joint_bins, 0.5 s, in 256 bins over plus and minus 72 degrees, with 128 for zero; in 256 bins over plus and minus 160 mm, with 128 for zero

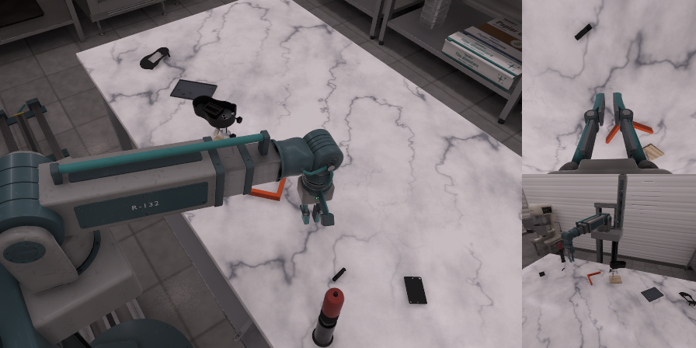R joints 15 83 38 38 0 -83 -83, 566 -133 129, 0 1 -100, -93 37 0, 13. Torso joints 691. Base. Camera 136 -548 972, 37 54 -76, 82 -57 0

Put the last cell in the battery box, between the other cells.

140 119 146 146 128 136 76 25 128 128 128 128
